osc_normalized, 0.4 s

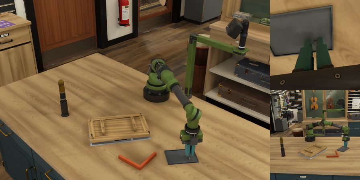R 323 500 37, 0 0 -100, -82 58 0, 12. Camera 1329 1145 1051, -61 -61 -50, -71 70 0

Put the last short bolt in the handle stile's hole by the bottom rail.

[-0.003, -0.014, -0.115, 0.000, 0.000, 0.000, 0.74]
